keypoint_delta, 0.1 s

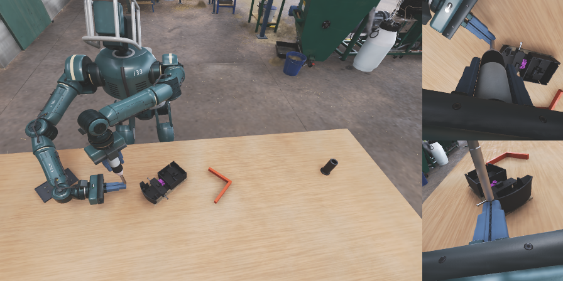R -319 780 407, 93 21 31, 31 0 -95, 1. L -309 625 411, -1 100 0, 68 0 74, 37. Base. Camera 863, 5 75 65, 100 -6 0

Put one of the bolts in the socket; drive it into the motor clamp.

R500499500501499496498499504 L499500500468500478532500521 B500500500
